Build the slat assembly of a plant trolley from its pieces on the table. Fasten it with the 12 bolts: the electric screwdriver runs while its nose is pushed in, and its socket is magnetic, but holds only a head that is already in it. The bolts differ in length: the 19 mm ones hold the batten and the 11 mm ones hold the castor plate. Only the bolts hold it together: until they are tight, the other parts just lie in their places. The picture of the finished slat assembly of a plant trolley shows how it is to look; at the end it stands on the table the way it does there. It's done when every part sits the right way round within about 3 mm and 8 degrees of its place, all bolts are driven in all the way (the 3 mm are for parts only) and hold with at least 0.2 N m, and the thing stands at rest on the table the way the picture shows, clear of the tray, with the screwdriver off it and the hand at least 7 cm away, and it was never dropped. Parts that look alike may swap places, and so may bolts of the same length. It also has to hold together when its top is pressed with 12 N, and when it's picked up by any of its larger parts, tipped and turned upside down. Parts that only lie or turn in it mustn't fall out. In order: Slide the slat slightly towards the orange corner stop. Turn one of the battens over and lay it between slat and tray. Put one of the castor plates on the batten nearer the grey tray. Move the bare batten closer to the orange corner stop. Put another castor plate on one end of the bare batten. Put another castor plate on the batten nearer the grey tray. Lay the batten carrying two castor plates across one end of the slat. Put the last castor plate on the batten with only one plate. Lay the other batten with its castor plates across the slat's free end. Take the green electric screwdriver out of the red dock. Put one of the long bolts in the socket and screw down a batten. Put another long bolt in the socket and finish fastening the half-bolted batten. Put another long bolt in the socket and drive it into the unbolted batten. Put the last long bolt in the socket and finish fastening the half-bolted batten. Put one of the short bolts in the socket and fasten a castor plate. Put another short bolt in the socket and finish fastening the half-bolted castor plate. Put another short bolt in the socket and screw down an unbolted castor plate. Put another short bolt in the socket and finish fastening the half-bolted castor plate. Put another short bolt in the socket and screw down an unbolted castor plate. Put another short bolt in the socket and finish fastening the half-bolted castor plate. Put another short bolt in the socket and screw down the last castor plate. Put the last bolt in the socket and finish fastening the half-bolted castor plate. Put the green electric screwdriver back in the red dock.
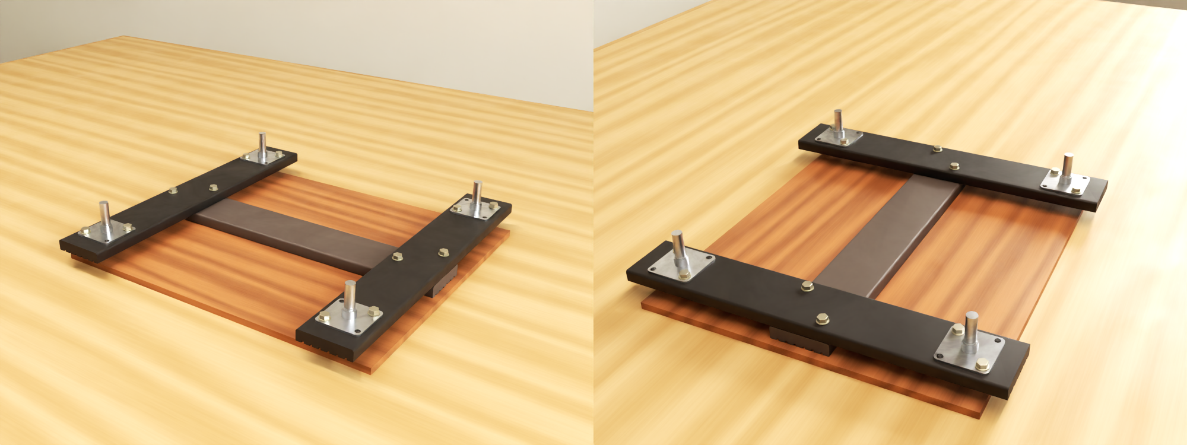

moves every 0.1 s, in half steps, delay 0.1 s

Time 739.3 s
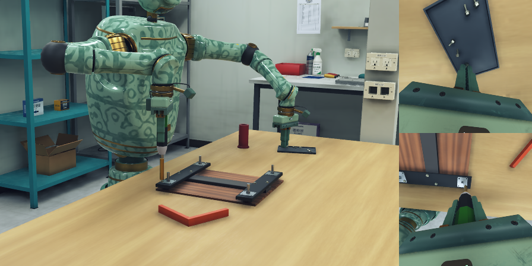C511 R475581653500600500489500401030e403521641 L587618801500600500430500429003e553530856

hold
hold
L498502501
L498506501
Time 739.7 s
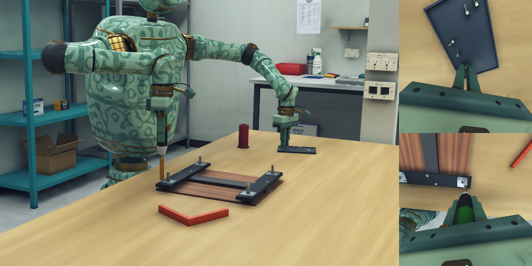C511 R475581653500600500489500401030e403521641 L587618801500600499430500429008e553530856

L498506501
L498502501500500500497
hold
L498504501500500500497
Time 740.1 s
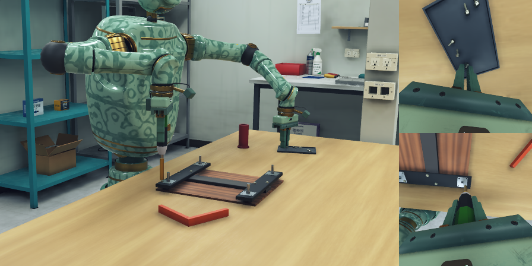C511 R475581653500600500489500401030e403521641 L587619801500600500430500429003e553530856

hold
hold
hold
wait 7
R500492500 L498500501
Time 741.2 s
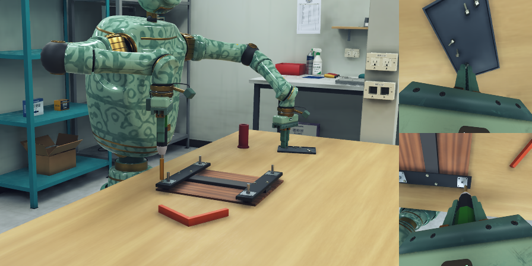C511 R475581653500600500489500401030e404521641 L587619801500600500430500429003e553530856

R500484500 L498494501
R500470500 L498484497497500499500
R498454501 L496472490495500496500
R506444506 L488470474490500492500
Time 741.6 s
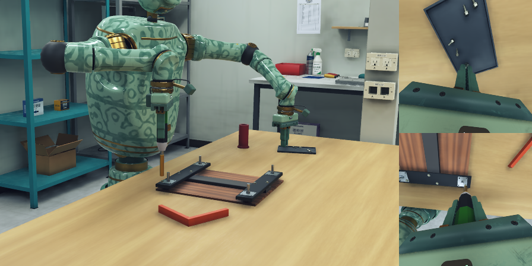C511 R475577653500600500489500401030e403521641 L587617801501600499430499429003e553530857

R516442514 L482472452483502487500
R533450526 L474478432477502482500e497494507
R551464544 L467484414471502476500
R567476557 L463488403466504472500
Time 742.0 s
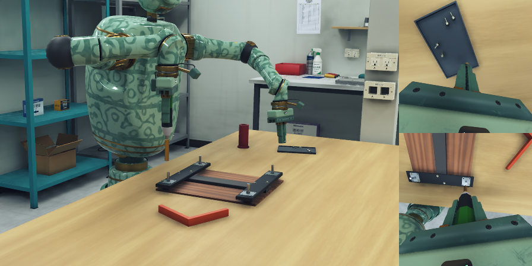C511 R480567657500600500489500401030e408518640 L583612790511598486429498429003e552528859

R577482563 L462488401465504470500
R582484567e605454498 L461484400465504470500
R584486565 L459484401465504470500
R583486564 L457484402464504469500
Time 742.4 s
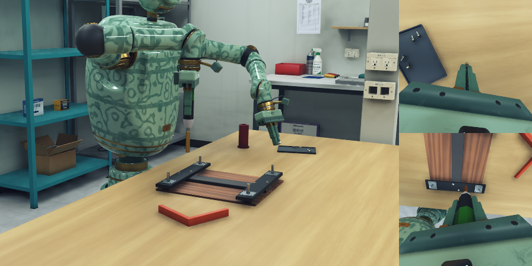C511 R496563670499600500489500401030e428510638 L575609769530588463427496432003e552532857

R582486562 L456484405464504469500
R583484564 L455480403464502469500
R584482565 L456480400464502469500
R584484565 L457480402464502469500
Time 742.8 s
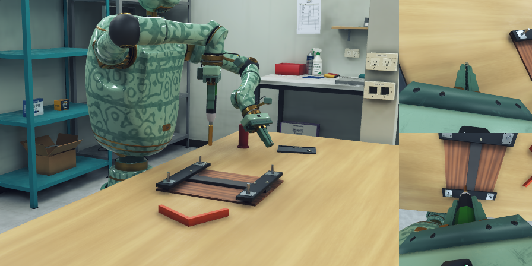C511 R513561682499600500489500401030e450503642 L565606749546568443424496435003e552544850

R585484564 L460478402465502467500
R585486564 L459478405465502467500e480578430
R586486569 L458478406465502467500
R585488567 L459480412466500469500
